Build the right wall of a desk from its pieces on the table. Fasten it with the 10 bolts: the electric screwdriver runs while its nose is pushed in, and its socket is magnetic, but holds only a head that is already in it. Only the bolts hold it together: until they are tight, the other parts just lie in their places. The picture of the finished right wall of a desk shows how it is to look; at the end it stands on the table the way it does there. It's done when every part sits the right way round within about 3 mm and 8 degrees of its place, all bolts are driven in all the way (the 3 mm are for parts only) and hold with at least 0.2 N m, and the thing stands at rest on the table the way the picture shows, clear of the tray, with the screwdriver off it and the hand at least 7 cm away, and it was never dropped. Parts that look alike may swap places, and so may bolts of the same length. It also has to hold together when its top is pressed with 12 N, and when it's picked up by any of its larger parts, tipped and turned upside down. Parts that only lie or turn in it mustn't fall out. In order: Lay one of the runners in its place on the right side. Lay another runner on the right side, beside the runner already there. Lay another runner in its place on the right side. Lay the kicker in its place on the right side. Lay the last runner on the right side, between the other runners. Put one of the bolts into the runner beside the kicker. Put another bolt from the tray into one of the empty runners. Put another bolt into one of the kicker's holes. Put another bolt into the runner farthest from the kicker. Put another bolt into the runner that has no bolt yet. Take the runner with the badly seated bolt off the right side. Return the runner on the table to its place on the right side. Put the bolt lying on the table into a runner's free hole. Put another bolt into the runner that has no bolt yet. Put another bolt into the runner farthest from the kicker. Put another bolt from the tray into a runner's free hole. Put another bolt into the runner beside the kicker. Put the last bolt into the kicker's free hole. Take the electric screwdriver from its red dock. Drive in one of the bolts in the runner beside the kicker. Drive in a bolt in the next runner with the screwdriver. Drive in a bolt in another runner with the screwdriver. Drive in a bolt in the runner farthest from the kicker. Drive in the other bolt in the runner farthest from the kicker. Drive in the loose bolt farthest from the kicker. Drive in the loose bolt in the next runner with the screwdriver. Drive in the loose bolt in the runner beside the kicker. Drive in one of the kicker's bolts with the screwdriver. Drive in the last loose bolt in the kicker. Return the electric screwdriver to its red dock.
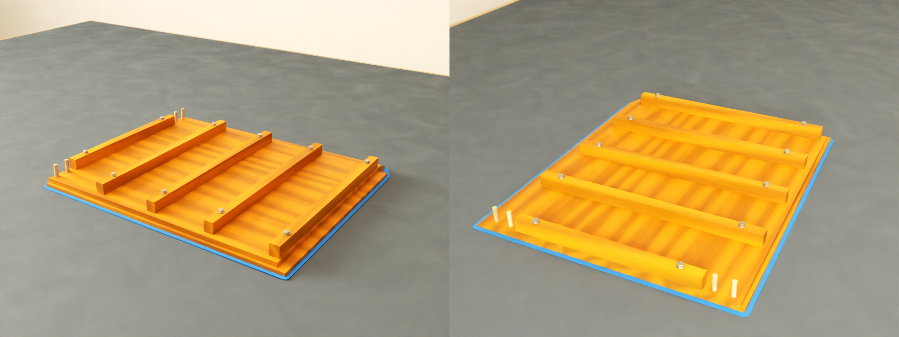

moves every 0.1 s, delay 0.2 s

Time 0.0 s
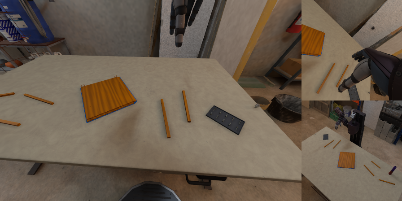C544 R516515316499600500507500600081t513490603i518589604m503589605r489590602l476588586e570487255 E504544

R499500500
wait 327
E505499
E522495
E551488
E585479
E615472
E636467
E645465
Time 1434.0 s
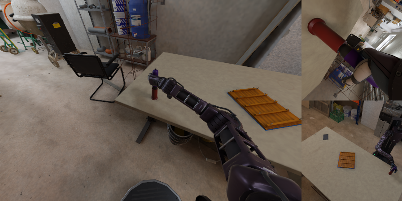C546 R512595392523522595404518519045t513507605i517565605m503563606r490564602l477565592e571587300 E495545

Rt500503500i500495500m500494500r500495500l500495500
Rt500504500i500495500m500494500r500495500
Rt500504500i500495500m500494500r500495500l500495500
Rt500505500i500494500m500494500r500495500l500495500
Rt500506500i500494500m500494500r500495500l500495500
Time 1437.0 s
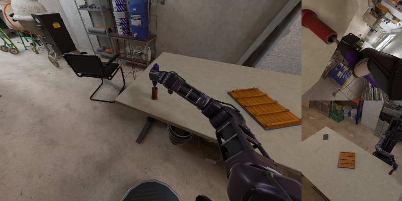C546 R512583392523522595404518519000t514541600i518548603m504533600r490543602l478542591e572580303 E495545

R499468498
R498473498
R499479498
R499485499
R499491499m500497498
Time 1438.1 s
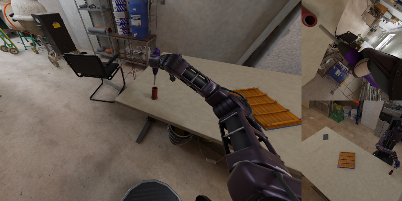C546 R512566392523522595404518519000t514541600i518548603m504532600r490543602l478540590e572571306 E495545

Rt500520489
Rl501499500
hold
hold
hold
hold
hold
Rm500497498
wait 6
Rl501498499
Ri499485493
hold
hold
Ri502483492l500499500
hold
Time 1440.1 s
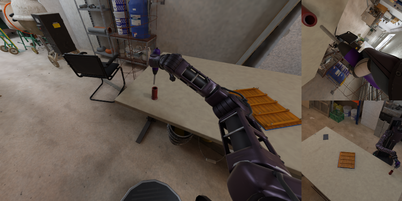C546 R512566392523522595404518519000t514540600i514548602m504532599r490543602l478539590e572571306 E495545

Ri501484493m500497498
Rt500521489i499488495l500500499
Ri497492497
Rt500523488i495496499
Ri497492497l500498500
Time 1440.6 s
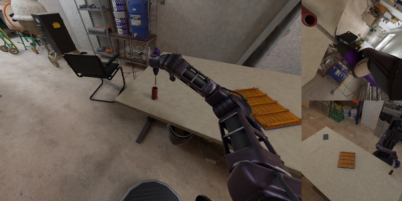C546 R512566392523522595404518519000t514539600i520545602m504531599r490543602l478540589e572571306 E495545

Rt501521489i498488495
Ri499486494
hold
hold
Rt501522488i497490496
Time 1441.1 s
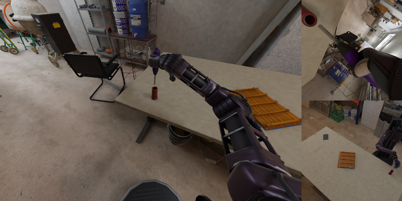C546 R512566392523522595404518519000t514540601i520546602m504531599r490543602l478540590e572571306 E495545

hold
hold
Ri499487494
Ri500486494
hold
Ri499488495
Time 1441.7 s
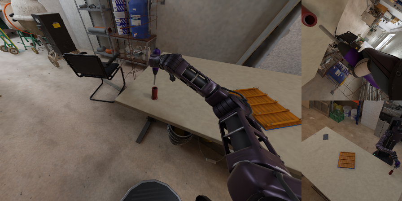C546 R512566392523522595404518519000t513540601i517547602m504531599r490543602l478539590e572571306 E495545

Ri497491497
hold
Ri498489495
Ri498488494
hold
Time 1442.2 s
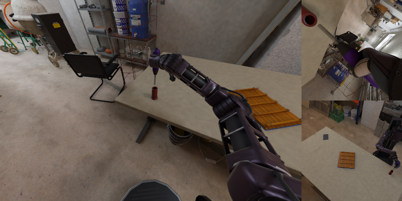C546 R512566392523522595404518519000t514540601i519546602m504531599r490543602l478540590e572571306 E495545

Ri498489496
Ri498489496
hold
Ri498488494
Ri499487494l501499499
hold
Ri500487494
Rl501498499
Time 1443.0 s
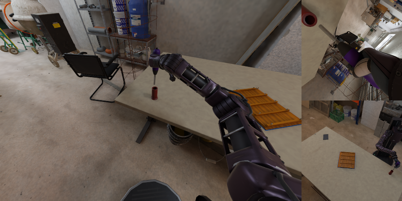C546 R512566392523522595404518519000t513540601i518547602m504531599r490543602l478539589e572571306 E495545

Ri499488495
Ri498489496
Rl500499500
hold
Rt502522488i499487494
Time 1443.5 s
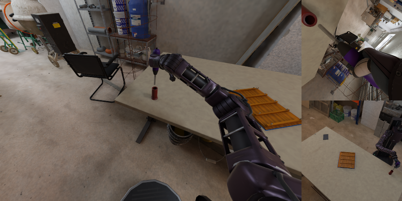C546 R512566392523522595404518519000t513540601i518547602m504531599r490543602l478539589e572571306 E495545

hold
Rl501500500
Ri498489495
hold
Rl500498499
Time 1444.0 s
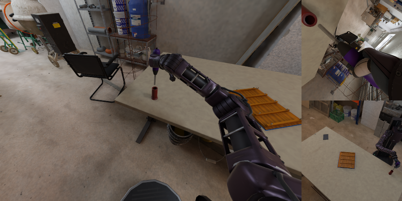C546 R512566392523522595404518519000t514540601i519546602m504531599r490543602l478540589e572571306 E495545

Ri498488495
R502496500499501500500
R506493502499503500500i499487494l501500500
R511489504500505500500i500485493
R516487506500507500500
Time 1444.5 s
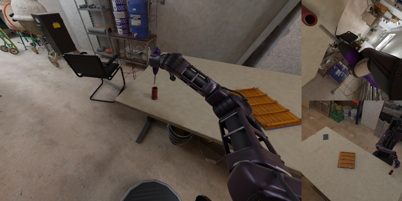C546 R514565393525522594404519521000t513540601i516547602m504531599r490543602l478539589e572570306 E495545

R522484508500509500500i499487494l500499499
R525482509500510500500i497492497l500498499
R526481510500511500500
R526480511501511499500i498488495
R525479511501511499500
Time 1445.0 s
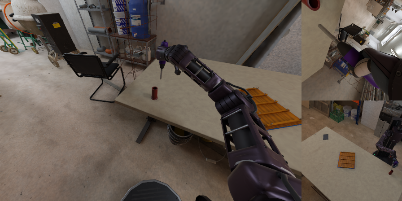C546 R526558398540522589409518537000t514540601i518547602m504531599r490543602l478539589e572565306 E495545

R524481510500511500500i499486494l499500500
R523489509500511500500i500485493
R521497508501510499500
R517505506501509499500i499486494l500499500
R514510504501507500500i499487494
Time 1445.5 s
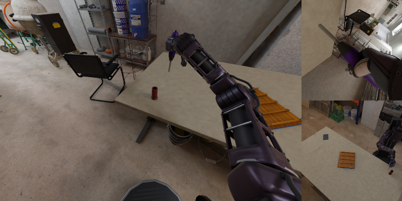C546 R540551404557520580418519554000t513540601i518547602m504531599r490543602l477539589e571561308 E495545

R509510502500505500500i500486494
R505507500500504499500i501484493
R501503499i499487494
Ri497492497
Rt501522488i498490496l500499500
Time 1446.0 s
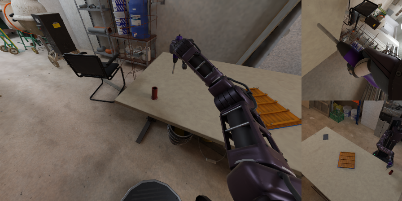C546 R546556405564518574424519562000t514540601i519546602m504531599r490543602l478539589e570563307 E495545

Ri498488495
R499498498500500501500
Ri498487494 B501501498
Ri500486493 B504503492
Ri500485493 B509506481
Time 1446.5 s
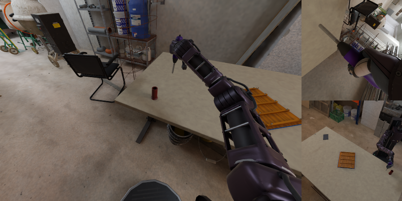C546 R546556405564519574423519562000t513540601i516547602m504531599r490543602l477539590e570564308 E495545

Ri499486494 B515510470
Ri496493498l501499499 B520514459
B525517450
Ri499486493 B530519441
B533521434
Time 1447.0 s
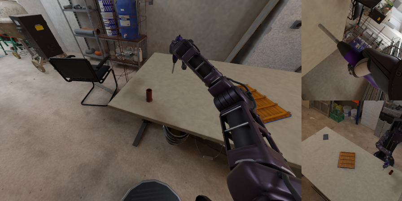C545 R546556405564519574423519562000t513541600i518548603m504530599r490543602l478539589e570564308 E495545

Rl501499500 B535523429
Ri502483491r500499500l501498500 B538524424
B540525421
B540525421
Rt502523487i500485493l501500500 B539525422
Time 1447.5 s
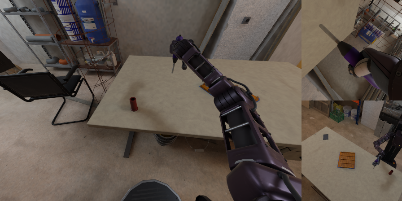C546 R546556405564519574423519562000t513540601i517546602m504530599r490542602l477538589e570564308 E495545

B538524424
Ri499487494 B536522429
Ri497492497l501498499 B532521436
B529519442
Rt502522488i498489496 B524516451
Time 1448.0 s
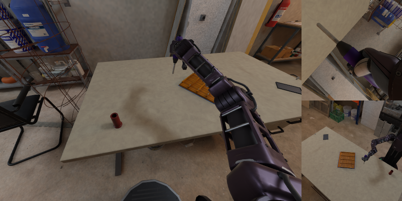C546 R546556405564519574423519562000t514540601i519546602m504530598r490542602l478539589e570564307 E495545

Ri498487495 B519513460
B514510472
Rt501522488i497489495 B509506482
hold
Rm500499500
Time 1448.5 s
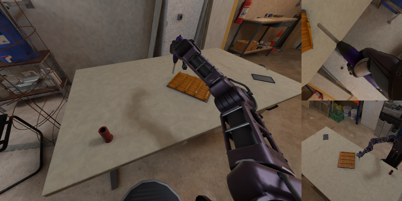C546 R546556405564519574423519561000t514540601i520546602m504530598r490542602l478539589e571564307 E495545

Ri498487494
hold
hold
Ri496490496
hold
